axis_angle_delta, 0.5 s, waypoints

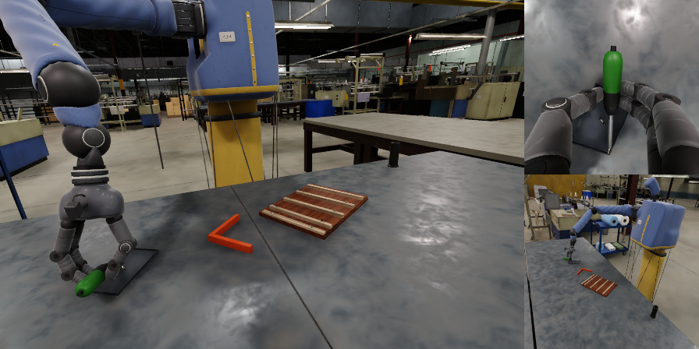R 846 -497 52, 23 -10 -97, -14 -99 7, 23, tips 0 -23 176, 15 22 177, -15 23 177. Base. Camera 1343 -292 374, -91 27 -31, 30 95 -6

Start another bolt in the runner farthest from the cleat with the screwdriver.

position: 0.0 0.0 0.1; rotation: 0.28 0.44 -0.85 0.1; gripper: 0.8; thumb: 0.0 2.4 -1.0; index: 0.0 -1.9 -0.7; middle: 0.0 -1.8 -0.6
